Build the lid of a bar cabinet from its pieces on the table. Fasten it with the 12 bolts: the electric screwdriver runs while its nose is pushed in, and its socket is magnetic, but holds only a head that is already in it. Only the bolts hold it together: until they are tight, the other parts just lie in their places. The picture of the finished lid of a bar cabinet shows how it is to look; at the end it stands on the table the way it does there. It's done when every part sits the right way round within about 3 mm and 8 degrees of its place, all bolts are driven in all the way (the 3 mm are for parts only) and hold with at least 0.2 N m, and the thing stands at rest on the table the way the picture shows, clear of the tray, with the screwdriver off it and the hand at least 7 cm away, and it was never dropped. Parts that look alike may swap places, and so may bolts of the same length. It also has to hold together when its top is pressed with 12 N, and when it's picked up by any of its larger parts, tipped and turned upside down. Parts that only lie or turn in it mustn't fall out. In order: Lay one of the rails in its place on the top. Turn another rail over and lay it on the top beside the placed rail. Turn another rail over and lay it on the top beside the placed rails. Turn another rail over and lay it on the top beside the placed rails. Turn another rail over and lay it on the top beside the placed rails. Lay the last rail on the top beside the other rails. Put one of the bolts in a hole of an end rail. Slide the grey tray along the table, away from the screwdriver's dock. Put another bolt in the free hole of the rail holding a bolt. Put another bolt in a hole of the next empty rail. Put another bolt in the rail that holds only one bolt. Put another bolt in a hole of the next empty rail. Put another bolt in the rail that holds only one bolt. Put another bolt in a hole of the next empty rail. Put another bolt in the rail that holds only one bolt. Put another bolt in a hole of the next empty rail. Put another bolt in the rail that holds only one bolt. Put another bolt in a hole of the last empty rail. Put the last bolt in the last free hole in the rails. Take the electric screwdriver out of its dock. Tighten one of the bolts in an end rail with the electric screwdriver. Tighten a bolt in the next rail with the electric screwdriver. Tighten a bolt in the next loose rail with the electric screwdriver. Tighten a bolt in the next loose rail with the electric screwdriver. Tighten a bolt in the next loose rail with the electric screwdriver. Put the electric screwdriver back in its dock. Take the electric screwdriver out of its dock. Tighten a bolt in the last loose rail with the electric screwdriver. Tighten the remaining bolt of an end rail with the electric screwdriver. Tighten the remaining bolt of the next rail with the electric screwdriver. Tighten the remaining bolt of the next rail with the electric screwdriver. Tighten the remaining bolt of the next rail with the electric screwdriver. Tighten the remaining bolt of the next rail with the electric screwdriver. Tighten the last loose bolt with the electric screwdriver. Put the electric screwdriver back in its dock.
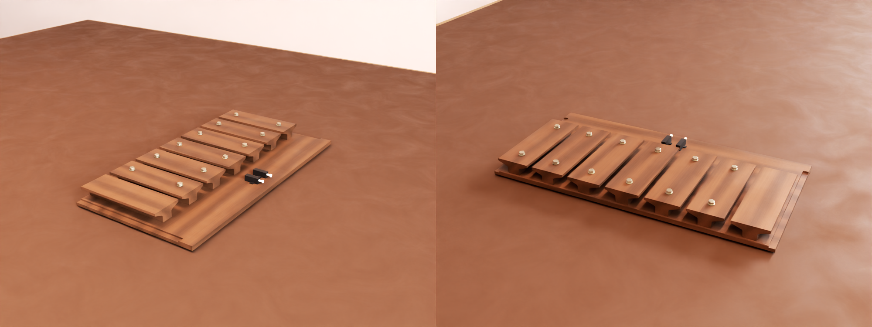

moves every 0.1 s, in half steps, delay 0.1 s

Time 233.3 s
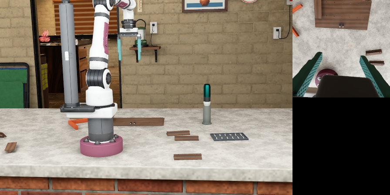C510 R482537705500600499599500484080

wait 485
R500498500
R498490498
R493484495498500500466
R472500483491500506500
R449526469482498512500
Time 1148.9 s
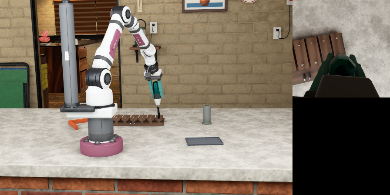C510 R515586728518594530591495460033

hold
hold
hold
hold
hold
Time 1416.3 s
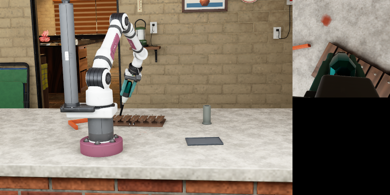C510 R474587747463586535593531520033

R518504497498500511500
R512498498499500506500
R506492499
R500480500
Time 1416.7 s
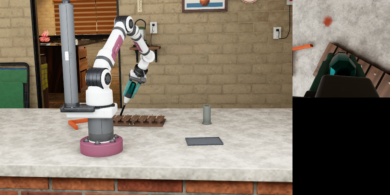C510 R476588746458584535591537520033

R494470501499500496500
R482468503497500486500
R470472504496500478500
R464482505495500473500
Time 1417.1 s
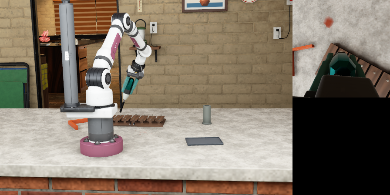C510 R473582746466588533594529519033

R464488505497500472500
R464490505497500472500
R468492502497500476500
R472496501496500480500
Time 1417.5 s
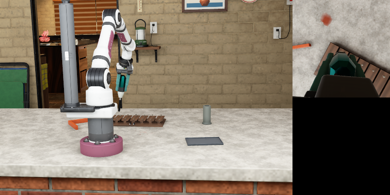C510 R466580747485594530598510519033

R478500502497500484500
R486504503498500490500
R492506502501498494500
hold
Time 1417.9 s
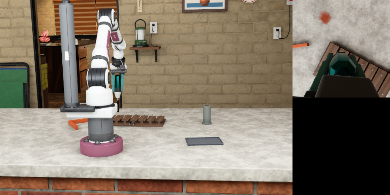C510 R463581748493596529598501519033

hold
R500498500
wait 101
R502498500
R506500497
R509502496
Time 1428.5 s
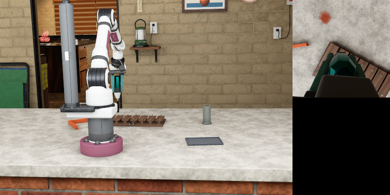C510 R463581748493596529598501520033

R512504498
R510504498
R508504498
R506504499
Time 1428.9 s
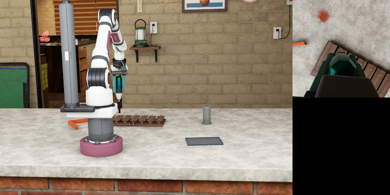C510 R465582747493596529598501520033

R504504499
R500504500
hold
R498502500
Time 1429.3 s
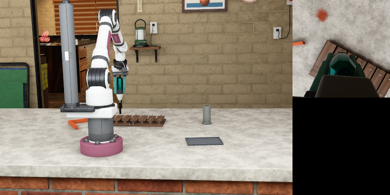C510 R465583747493596529598501519033

hold
R502500500
R502500498
hold
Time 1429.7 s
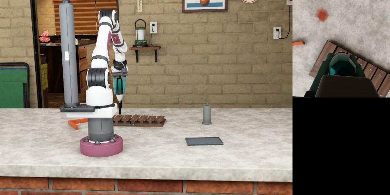C510 R466584747493596529598501520033

hold
R500498500
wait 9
R500498502
hold
R499500504
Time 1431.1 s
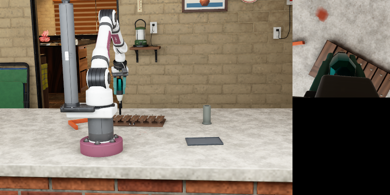C510 R466584748493596529598501520033

hold
R500502502
R500502502
R500502502
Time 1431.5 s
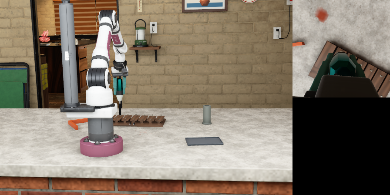C510 R465585748493596529598501520033

R500502500
hold
R500500500
R500500500
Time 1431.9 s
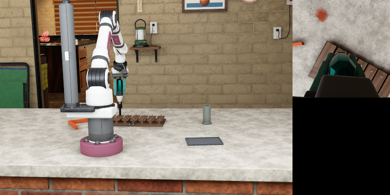C510 R465585748493596529598501520033

hold
hold
R498500500
hold
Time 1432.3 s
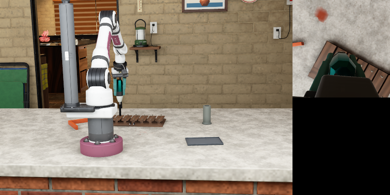C510 R465586748493596529598501520033

R500502498
R500502498
hold
hold
